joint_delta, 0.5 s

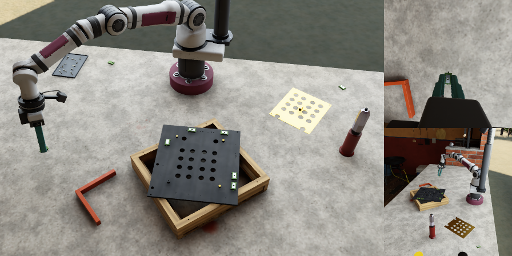R joints 43 68 40 -12 75 -10, 469 -385 85, 22 0 -98, -82 -54 -19, 12. Camera 1135 170 966, -67 -10 -73, -15 99 0

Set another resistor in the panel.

R522450546708630537488
